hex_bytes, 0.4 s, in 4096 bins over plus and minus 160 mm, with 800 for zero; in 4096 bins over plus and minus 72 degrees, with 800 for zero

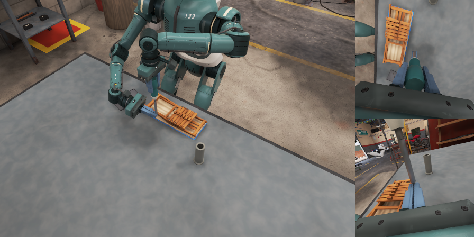R -105 834 735, 90 17 -40, -41 1 -91, 2. L -95 661 729, 1 100 0, -56 1 -83, 34. Base. Camera 1704, 0 76 65, 100 0 0

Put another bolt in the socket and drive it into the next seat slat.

800800800800800800FFF7FF80482A800800800FFF800800800
